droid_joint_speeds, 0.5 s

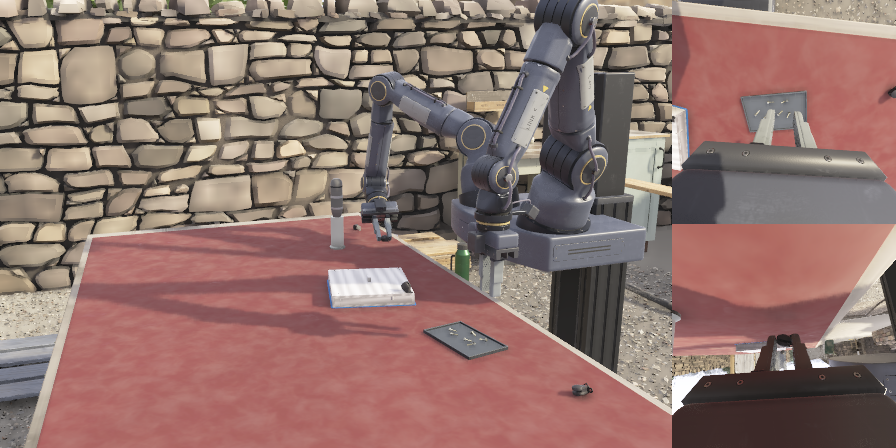R joints 47 50 -21 100 41 69 7, 286 -359 43, 15 80 -58, -98 19 1, 21. L joints 10 24 -17 125 -27 26 -1, 330 330 113, 0 0 -100, 0 100 0, 26. Torso joints 545. Base. Camera 956 1373 531, -28 -93 -24, -96 29 -2

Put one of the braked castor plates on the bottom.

[-0.90, -0.63, -0.18, 0.48, -0.13, -0.56, 0.89, 1.00, 0.00, 0.00, 0.00, 0.00, 0.00, 0.00, 0.00, 0.76, 0.000, 0.000, 0.000, 0.000]
